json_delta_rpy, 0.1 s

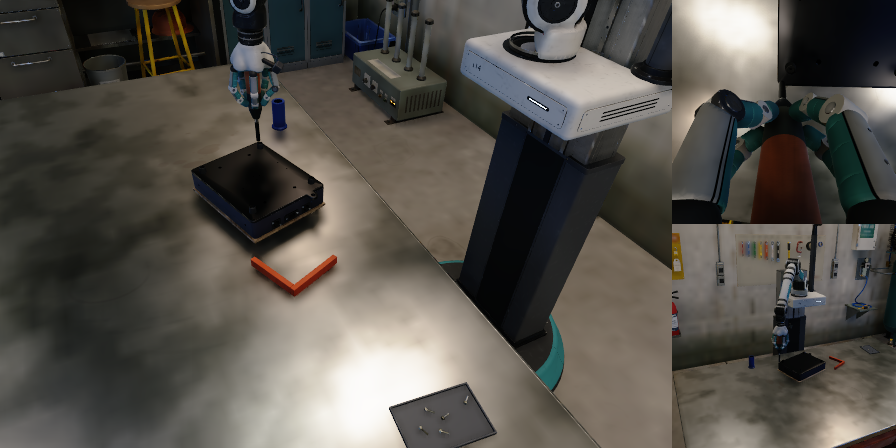R 554 -400 189, 2 -1 -100, 82 -57 2, 30, tips 0 -21 145, 20 -6 146, 13 19 146, -15 20 146, -23 -7 146. Base. Camera 874 729 773, -34 -68 -65, -90 43 2

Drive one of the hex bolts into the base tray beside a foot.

{"arm": {"grip": 0.10}}
